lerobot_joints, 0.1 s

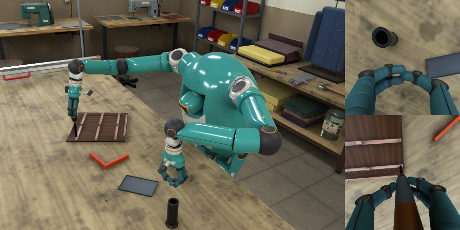R joints 72 60 -32 79 68 -99 -35, 597 -348 162, 14 -1 -99, 48 87 6, 20, tips 0 -19 144, 12 17 146, -12 18 146. L joints 70 79 -52 116 -93 88 -10, 434 295 124, 0 0 -100, 45 -89 0, 0, tips 0 5 129, 12 -3 130, -12 -4 130. Torso joints 442. Base. Camera 951 1044 890, -49 -73 -47, -84 54 5
{"right_j1.pos": 71.9, "right_j2.pos": 59.6, "right_j3.pos": -32.1, "right_j4.pos": 79.1, "right_j5.pos": 67.9, "right_j6.pos": -99.4, "right_j7.pos": -34.7, "right_grip.pos": 16, "right_thumb_x.pos": 0.0, "right_thumb_y.pos": -19.4, "right_thumb_z.pos": 144.2, "right_index_x.pos": 11.5, "right_index_y.pos": 16.9, "right_index_z.pos": 145.9, "right_middle_x.pos": -11.5, "right_middle_y.pos": 18.0, "right_middle_z.pos": 145.5, "left_j1.pos": 70.4, "left_j2.pos": 79.4, "left_j3.pos": -52.2, "left_j4.pos": 115.6, "left_j5.pos": -92.9, "left_j6.pos": 87.9, "left_j7.pos": -10.5, "left_grip.pos": 0, "left_thumb_x.pos": 0.0, "left_thumb_y.pos": 5.1, "left_thumb_z.pos": 128.9, "left_index_x.pos": 11.5, "left_index_y.pos": -2.8, "left_index_z.pos": 130.2, "left_middle_x.pos": -11.5, "left_middle_y.pos": -4.0, "left_middle_z.pos": 130.4, "t1.pos": 442.2, "forward.pos": 0.0, "left.pos": 0.0, "turn_left.pos": 0.0}

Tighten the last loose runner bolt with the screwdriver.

{"right_j1.pos": 71.6, "right_j2.pos": 59.4, "right_j3.pos": -32.2, "right_j4.pos": 79.2, "right_j5.pos": 67.7, "right_j6.pos": -99.0, "right_j7.pos": -34.6, "right_grip.pos": 4, "right_thumb_x.pos": 0.0, "right_thumb_y.pos": 9.9, "right_thumb_z.pos": 128.4, "right_index_x.pos": 11.5, "right_index_y.pos": -7.7, "right_index_z.pos": 134.9, "right_middle_x.pos": -11.5, "right_middle_y.pos": -6.1, "right_middle_z.pos": 134.5, "left_j1.pos": 70.3, "left_j2.pos": 79.4, "left_j3.pos": -52.2, "left_j4.pos": 115.6, "left_j5.pos": -92.9, "left_j6.pos": 87.9, "left_j7.pos": -10.5, "left_grip.pos": 0, "left_thumb_x.pos": 0.0, "left_thumb_y.pos": 4.1, "left_thumb_z.pos": 128.5, "left_index_x.pos": 11.5, "left_index_y.pos": -2.4, "left_index_z.pos": 130.1, "left_middle_x.pos": -11.5, "left_middle_y.pos": -2.7, "left_middle_z.pos": 129.9, "t1.pos": 442.3, "forward.pos": 0.0, "left.pos": -0.2, "turn_left.pos": 0.0}
